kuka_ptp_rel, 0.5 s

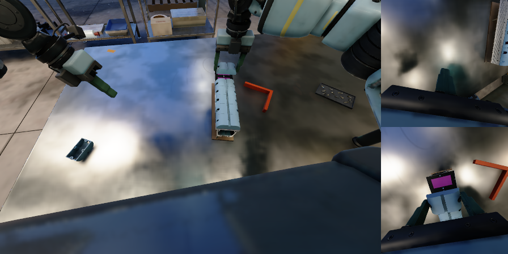R joints 132 30 -97 68 -82 91 52, 640 -230 891, 0 0 -100, -26 -97 0, 76. L joints 125 47 -82 98 106 -82 21, 541 180 917, 0 -38 -93, -50 -80 33, 0. Torso joints 313. Base. Camera 210 -11 1198, 51 -9 -86, -17 -99 0

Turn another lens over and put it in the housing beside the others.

R: PTP_REL {A1 -0.93, A2 -0.19, A3 -0.60, A4 -0.20, A5 -0.10, A6 -1.01, A7 -0.09}
R: GRIP(65.9)
L: PTP_REL {A1 6.03, A2 -1.86, A3 -8.12, A4 0.93, A5 -8.04, A6 -10.75, A7 2.59}
L: GRIP(0.2)
SET_torso({t1 6.3})
